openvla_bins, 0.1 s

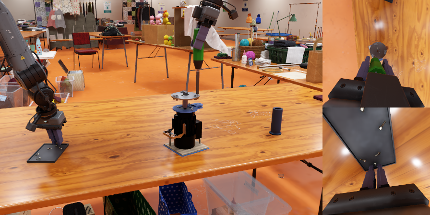R -390 123 1173, 7 81 58, -98 -4 18, 11. L 117 -209 1039, -33 91 24, -9 -29 95, 37. Base. Camera 1236, -1 -96 -29

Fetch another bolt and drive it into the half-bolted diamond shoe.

128 128 128 128 128 128 29 128 128 128 128 128 128 0 128 128 128
